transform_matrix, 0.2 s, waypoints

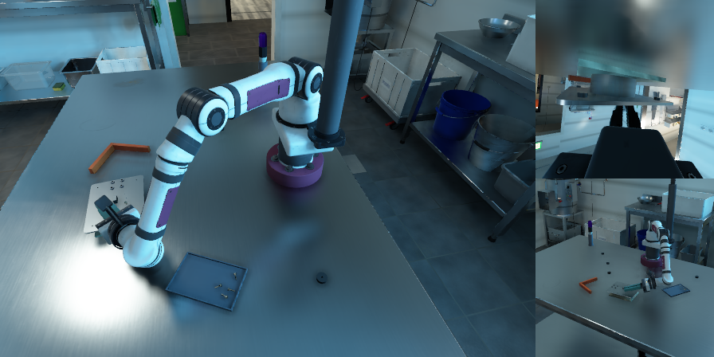R 512 99 55, 54 -81 -24, 83 56 -3, 6. Camera 218 646 588, -15 -72 -68, -98 20 0
matrix: -0.157 0.830 0.535 0.512 0.184 0.557 -0.810 0.099 -0.970 -0.029 -0.240 0.055; gripper: 0.006

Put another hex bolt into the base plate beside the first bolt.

matrix: -0.147 0.828 0.541 0.513 0.192 0.561 -0.806 0.100 -0.970 -0.015 -0.241 0.055; gripper: 0.000
